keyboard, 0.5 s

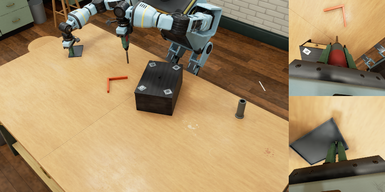R -597 1195 1829, 0 100 0, -22 0 -98, 8. L -157 907 1463, 1 100 0, 33 0 94, 36. Base. Camera 1210, -4 67 74, 100 6 0

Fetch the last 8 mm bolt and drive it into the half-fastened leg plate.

R> d1 f2 x8 L> x35
